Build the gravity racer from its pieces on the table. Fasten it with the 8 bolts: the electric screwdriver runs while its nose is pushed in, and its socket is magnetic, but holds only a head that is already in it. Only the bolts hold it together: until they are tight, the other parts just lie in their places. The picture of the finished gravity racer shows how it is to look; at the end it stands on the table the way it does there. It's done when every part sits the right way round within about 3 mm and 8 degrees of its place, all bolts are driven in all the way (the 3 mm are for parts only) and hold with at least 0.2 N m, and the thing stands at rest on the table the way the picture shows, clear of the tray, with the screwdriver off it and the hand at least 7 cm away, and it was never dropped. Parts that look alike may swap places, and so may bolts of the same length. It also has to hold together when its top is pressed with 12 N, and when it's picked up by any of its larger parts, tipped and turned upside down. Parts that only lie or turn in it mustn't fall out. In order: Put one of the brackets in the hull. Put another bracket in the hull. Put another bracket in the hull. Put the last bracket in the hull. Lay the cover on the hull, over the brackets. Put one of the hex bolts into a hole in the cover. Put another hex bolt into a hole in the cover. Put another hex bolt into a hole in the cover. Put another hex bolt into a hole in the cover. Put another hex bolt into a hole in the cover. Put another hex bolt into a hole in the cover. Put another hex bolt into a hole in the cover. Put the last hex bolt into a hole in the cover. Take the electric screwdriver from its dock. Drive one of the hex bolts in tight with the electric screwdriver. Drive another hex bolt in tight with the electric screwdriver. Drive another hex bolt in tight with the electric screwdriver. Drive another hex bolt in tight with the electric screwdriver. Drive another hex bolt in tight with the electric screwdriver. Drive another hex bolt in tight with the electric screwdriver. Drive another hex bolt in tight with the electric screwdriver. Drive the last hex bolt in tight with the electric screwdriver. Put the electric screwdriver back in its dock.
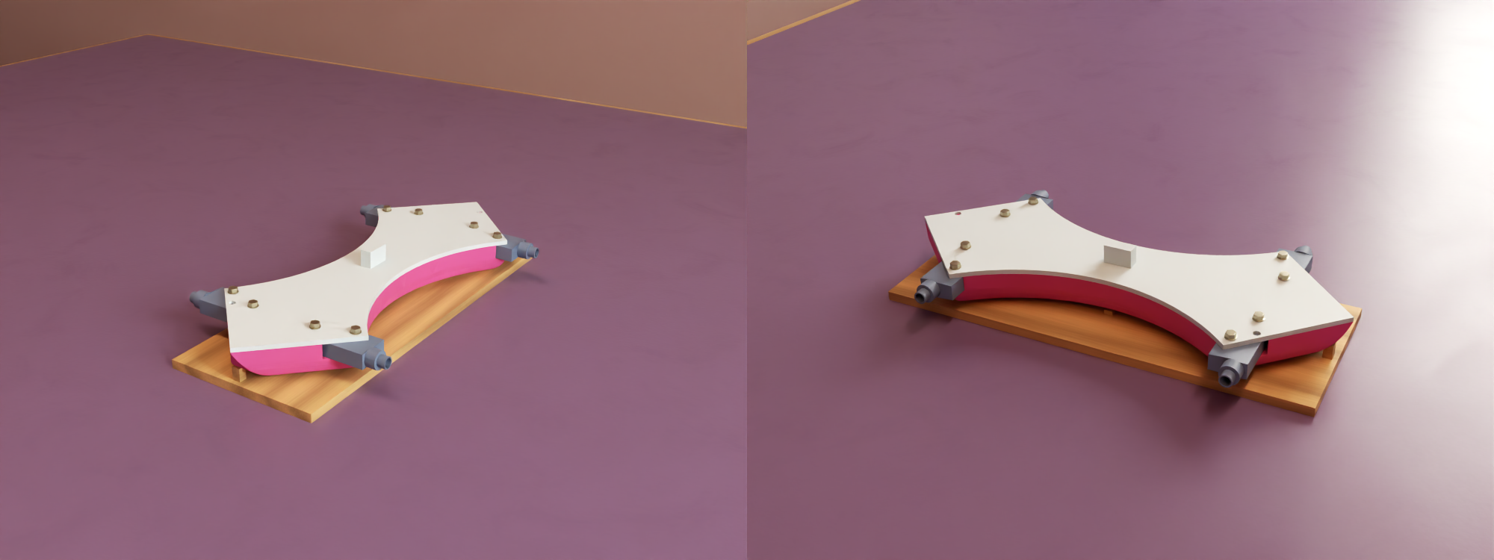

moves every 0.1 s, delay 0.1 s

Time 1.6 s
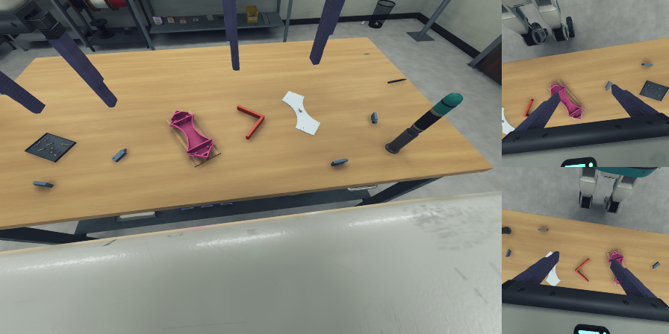C560 R507541327501600501401501488128e573506308 L409558320500600500401500487128e382484250 E493560

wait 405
R500499500 L500499500
R500495500 L500495500e500495500
R500487500e500487500 L500487500e500486500
R500480500e500480500 L500480500e500480500
R500479500e500479500 L500479500e500479500
R500483500e500482500 L500483500e500482500
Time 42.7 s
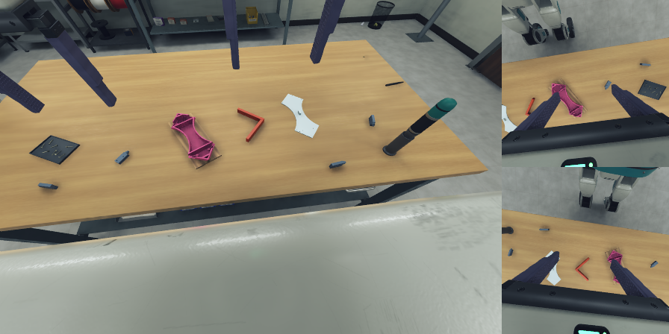C560 R512538328501600501401501487128e578502310 L414555320500600500401500486128e388480250 E493560

R500491500 L500491500
hold
hold
hold
hold
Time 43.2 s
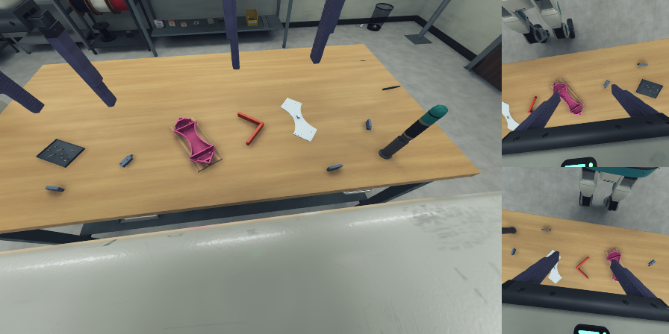C561 R511541326501600501401501488128e577507307 L413558319500600500401500487128e386485248 E493560

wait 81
L498501502
L494502504502499501500
L490504507503498502500
L486505509504497502500
L481507512505497503500
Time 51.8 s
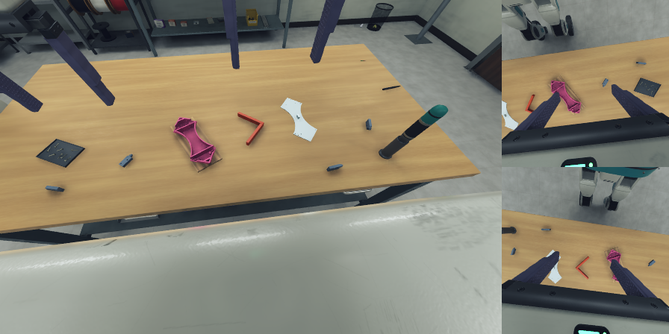C561 R511541326501600501401501488128e577506307 L410559320499600502401499486128e385485248 E493560

L476509514507496504500
L472510516508496504500
L468510518509496505500
L464511519510495506500
L461512519511495507500e488511494
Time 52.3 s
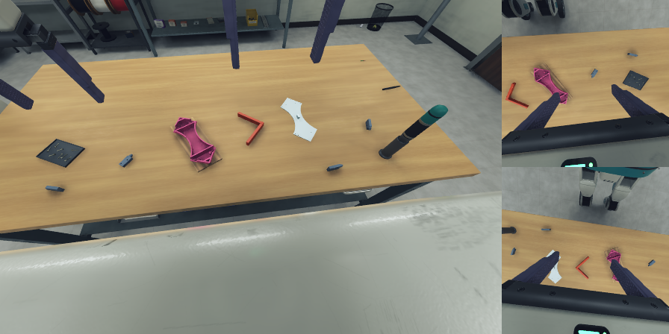C561 R511541326501600501401501488128e577506307 L394565330490598517403494477128e381489246 E493560

L458512519512496508500
L455513519512497508500
L453513518512498508500
L451513516512499509500
L452514514513499510500
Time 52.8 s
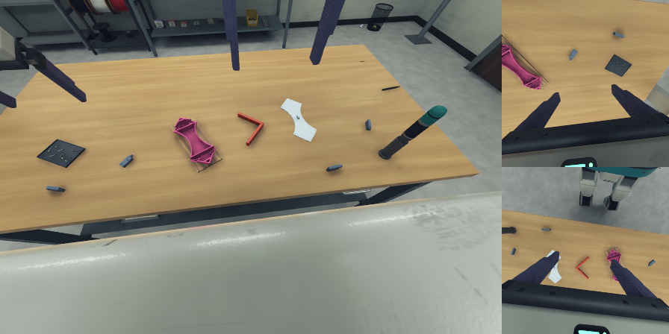C561 R511542326501600501401501488128e577507307 L370572340475590536406486469128e375497242 E493560

L454515512513501510500
L457516509512503510500
L461518506511505510500
L466520504510507510500e489521487
L473523501509509509500e490520486
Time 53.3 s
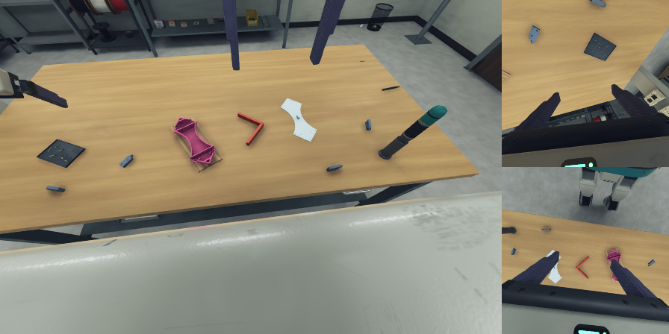C561 R511542326501600501401501488128e577507307 L346581345463574556408476470128e368508236 E493560

L481526497508512508500e491522484
L488528494507514507500e492523483
L496529492505516506500e492523482
L503528490504518506500e493523482
L508526488504519506500e495523481
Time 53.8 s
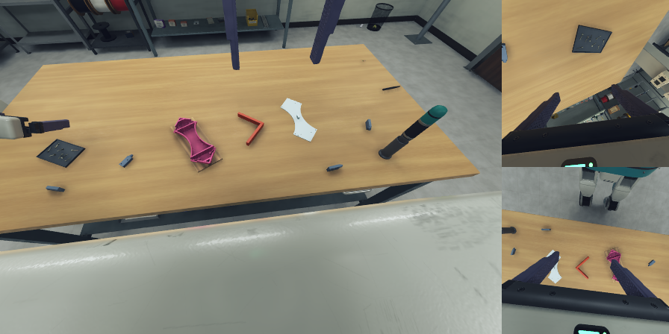C561 R511542326501600501401501488128e577506307 L339595343469562572406467488128e365517229 E493560

L512521489504521505500
L512512491504522506500
L511503494504521508500e499516485
L509497497503519508500e500514489
L508496498502518507500
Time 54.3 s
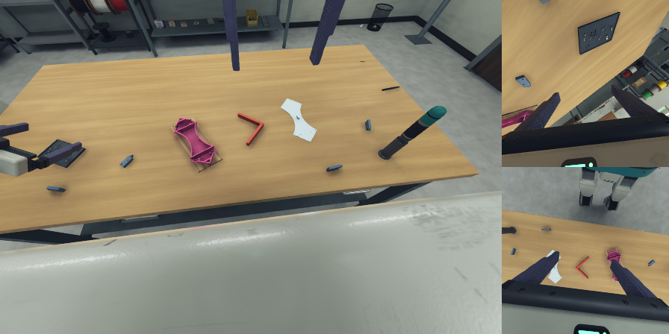C561 R511542326501600501401501488128e577507307 L345604338496553585415454525128e363530218 E493560

L508499497501517507500e500513495
L509503495500517508500
L510507494498517508500e500514499
L511511493496516507500e500513502
Re499500500 L511513492495516507500e500511504
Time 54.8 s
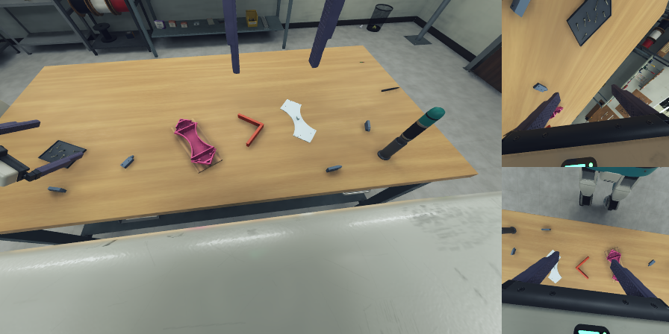C560 R511542327501600501401501486128e577508308 L350605334515555582434444550128e365536215 E493560

Re502494501 L510515491494516508500e501510506
Re503496504 L511521485491519510500e501512509
Re502498506 L512525482488523512500e502514512
Re502498506 L512529480485525513500e502516515
Re502498506 L509531479483524512500e503520517
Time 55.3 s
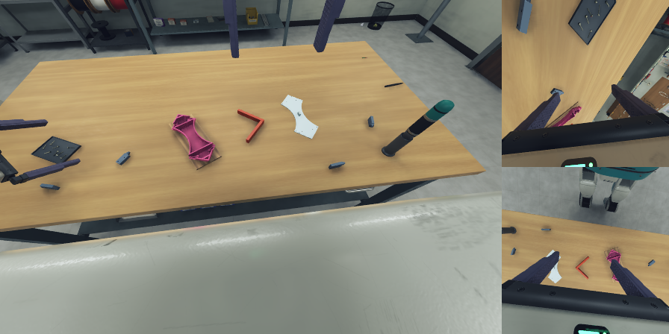C560 R513536328501600501401501487128e578501309 L355606332525566571455443569128e366532222 E493560

Re503498506 L502524483485518509500e503524514
Re503498506 L495515487487513508500e504528509
Re503498506 L492512487487511508500e504531508
Re502498506 L489510487487510508500e504533508
Re502498506 L487508488487509508500e504535509
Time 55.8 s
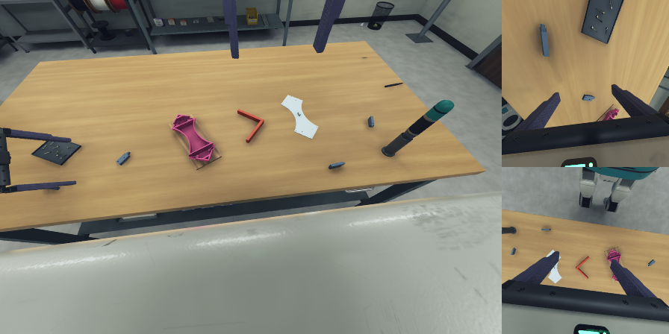C560 R513536328501600501401501487128e578502309 L355617322527586544488458590128e366529230 E493560

Re502498506 L485505489486508507500e504536509
Re502498506 L483502489487506507500e504537509
Re502498506 L483500490487505507500e503538507
Re502497506 L482498490487505507500e503538507
Re503497506 L482496491488504507500e503538507
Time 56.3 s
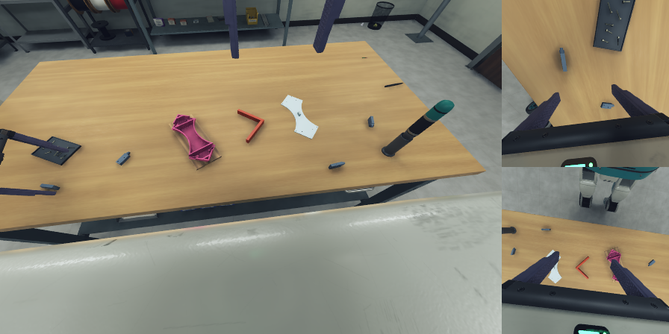C560 R512536328501600501401501487128e578502309 L348618315517595525503475597128e367527235 E493560

Re503498506 L483494492489503506500e502538506
Re503498506 L484493493490502505500e502538506
Re502498506 L485493494491502505500e502538505
Re502498506 L487494495492501504500e501538504
Re502498506 L489494496493500503500e501537504
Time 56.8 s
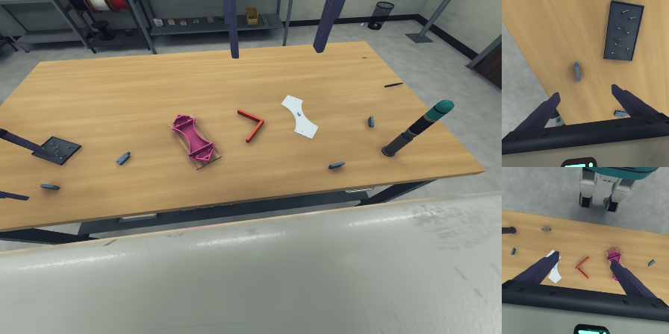C560 R513536328501600501401501487128e578502309 L338615309504600508510492599128e368525240 E493560

Re502498506 L491495497494500503500e501537503
Re502498506 L493496498495501502500e500537502
Re502497506 L496498500496501501500e500538502
Re502497506 L497499501e500538501
Re503498506 L499500501497500499500e500538500
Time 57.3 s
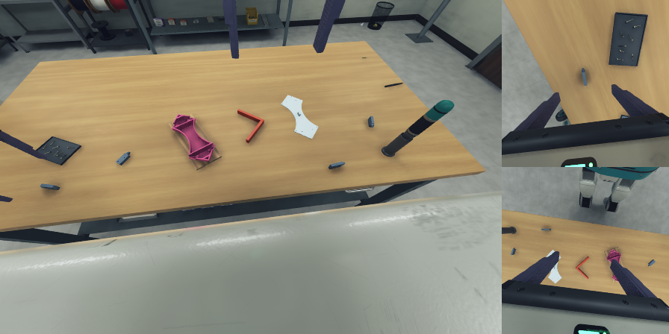C560 R512536328501600501401501487128e578501309 L335612307498600502511498599128e368524241 E493560

Re502498506 Le500538500
Re502498506 Le500538500
Re502498506 Le500538500
hold
hold
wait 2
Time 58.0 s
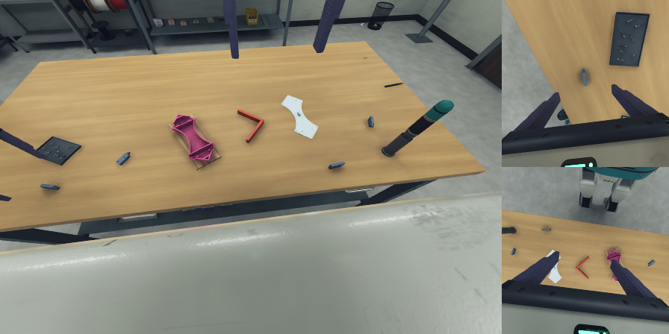C560 R513536329501600501401501487128e578502309 L335612308499600499511501599128e369523245 E493560

hold
hold
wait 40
L499499499
L497498498500499500500
L495497497500499501500e500496498
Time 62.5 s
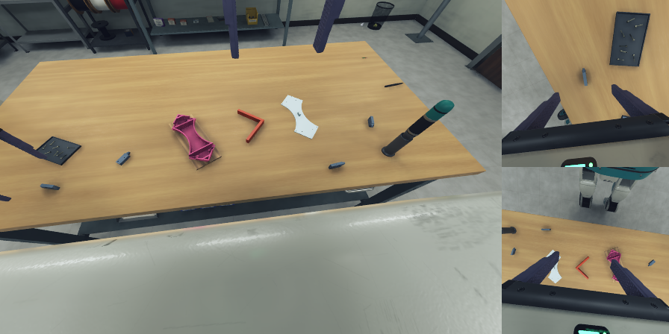C560 R512536328501600501401501487128e578502309 L334612307499600500511501599128e369523244 E493560

L492495495500499502500
L490493493501498502500
L488492491500497502500e499496493
L486491489500497502500
L485490487500497502500e499495492
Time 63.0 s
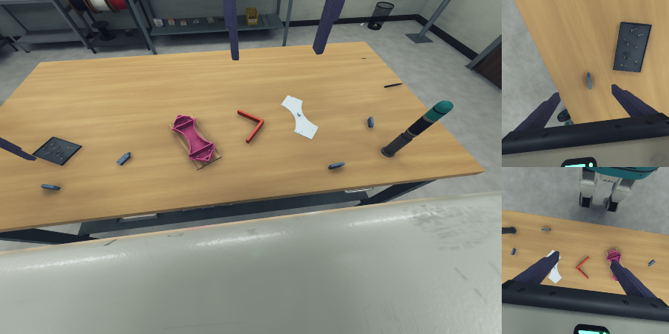C561 R510536324501600501401501488128e575501304 L326608301496600500508500600128e365521238 E493560

L483491484500496502500
L483490484501496502500e498495489
L483491481500496502500
L483492479500495502500e498497486
L483494478500495502500
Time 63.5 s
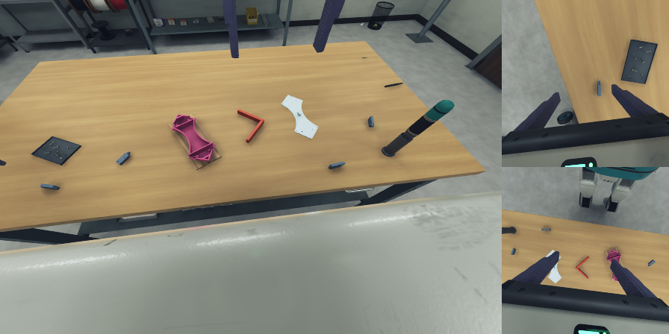C560 R513536328501600501401501487128e578501309 L320603294493600500499500600128e367519233 E493560

L485495477500495501500e498500485
L487498476500494500500
L489500476500494500500e499503485
L491504476500495500500
L493505479500496499500e499506487
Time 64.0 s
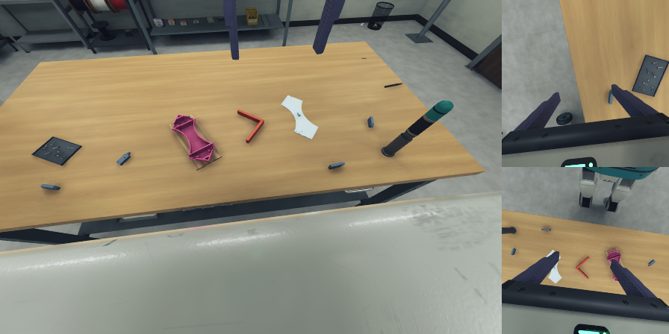C561 R510536324501600501401501488128e575501304 L309601279492600500490499599128e363521221 E493560

L497509480499496498500
L499511482499496498500
L502514485500497497500
L505516489500497497500e499511493
L508517494500498497500e499514495
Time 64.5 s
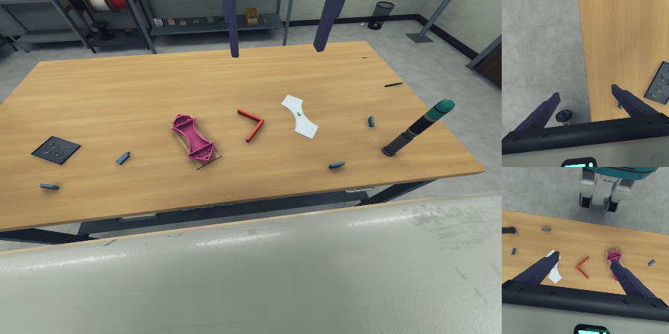C560 R512536328501600501401501487128e578501309 L311607272496600500482499598128e366525219 E493560

L510518498500500496500
L511517501500500496500
L513517505500501496500
L515516509500502496500e500516504
L515514513500503497500
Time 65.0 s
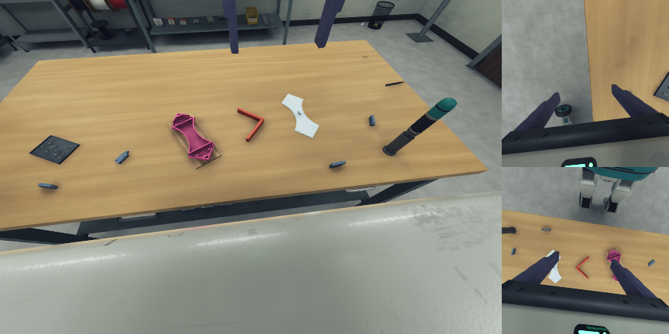C560 R512534328501600501401501487128e578500309 L318616271504600500482500598128e366534218 E493560

L515513518500504498500e500511510
L516513518500504498500
L514506522501504498500e500508512
L514504522500505499500
L512501523500505500500e501504514
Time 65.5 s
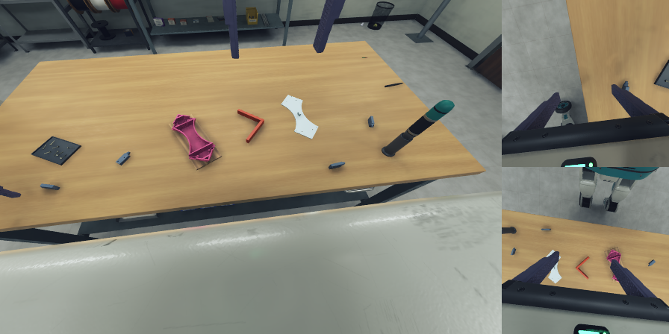C560 R513536328501600501401501487128e578502309 L325623280508600500488501599128e366540223 E493560

L512500522500505500500
L510497523501505500500e501501514
L509496521501506501500
L507494521501505502500e501498513
L506493519500504502500
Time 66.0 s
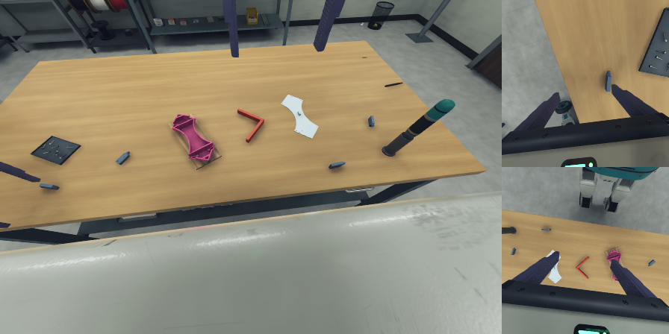C560 R512536328501600501401501487128e578501309 L331622293507600500499500600128e367541231 E493560

L505492518500504502500e501497513
L504492516500504502500
L503491515500504502500
L503491513500503502500e501494508
L502492511501502502500
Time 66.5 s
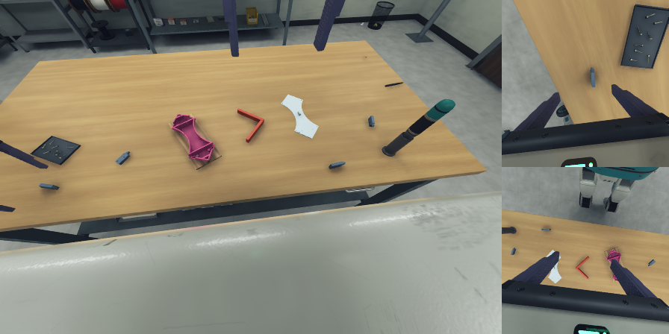C560 R512535328501600501401501487128e578502308 L334617303503600499507501600128e367539239 E493560

L501493509501502502500
L501495507500502502500
L501496505
L500498503
hold
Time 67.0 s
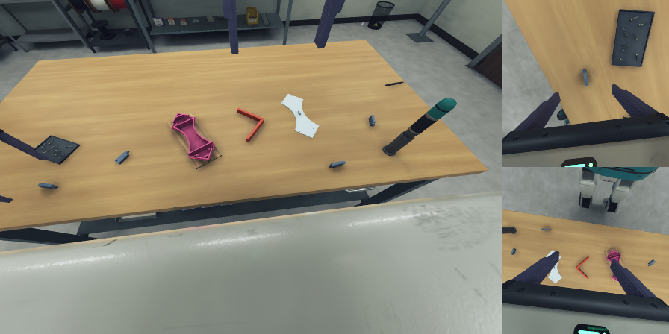C560 R512534328501600501401501487128e577501308 L335613307500600499510501599128e368538241 E493560

L500500500500501500500
hold
hold
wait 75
L500500500500500500460
L500504500500500500460
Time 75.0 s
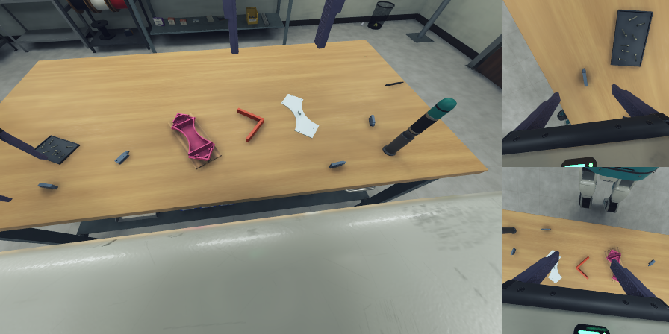C560 R512535328501600501401501487128e577501308 L334613307500600499511501599128e368538241 E493560

L499510500500500500460
L499519500500500500460
L499526500500500500460
L500524500500500500460
L500517500500500500460
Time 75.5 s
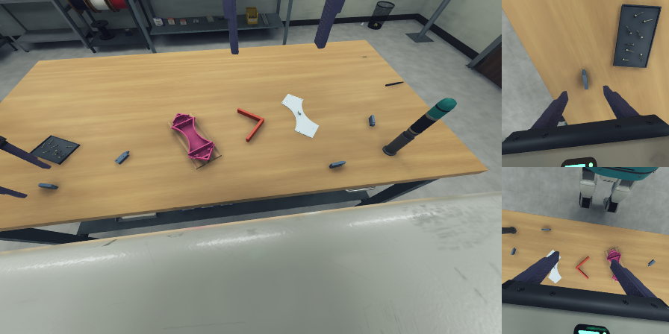C560 R512534328501600501401501487128e577501308 L334621307500600499511501599088e368540242 E493560

L500509500500500501460
L500503500501500501460
L499500500501500500472
hold
hold
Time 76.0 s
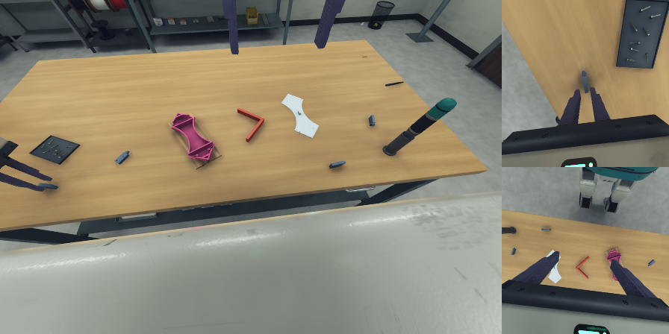C560 R512534328501600501401501487128e577501308 L334625307499600500511500599024e369541243 E493560

hold
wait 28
L501502500
L501507500
L501512501499500500500
L501515502
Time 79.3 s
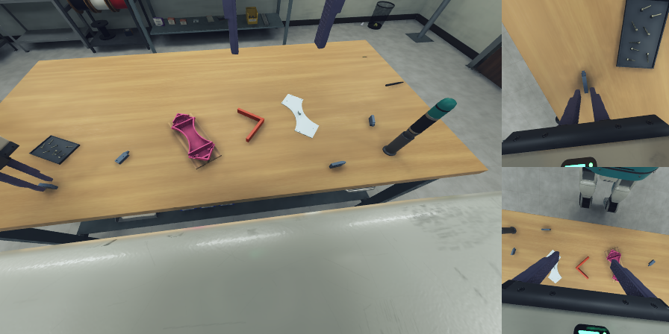C560 R512534328501600501401501487128e577501308 L334627307499600500511500599024e369542243 E493560

L501515501
L501511500
L501507501
hold
hold
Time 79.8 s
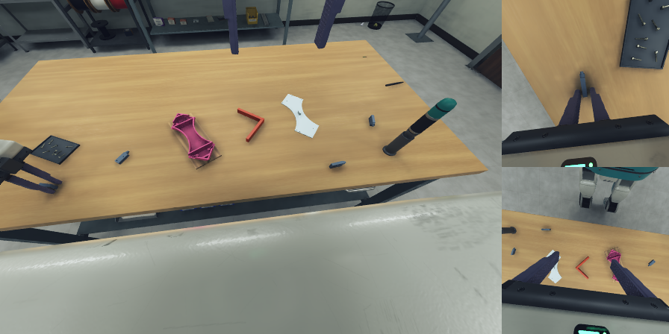C560 R513535328501600501401501487128e577501308 L335634308499600499511501599024e370545246 E493560

L500500499500500500476
hold
hold
hold
hold
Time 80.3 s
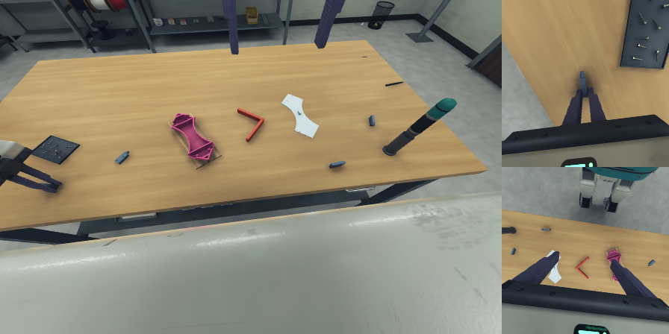C560 R512535328501600501401501487128e577501308 L335634308499600499511501599009e370545245 E493560

hold
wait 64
L500499500
L500497500
L500494500
L500489500
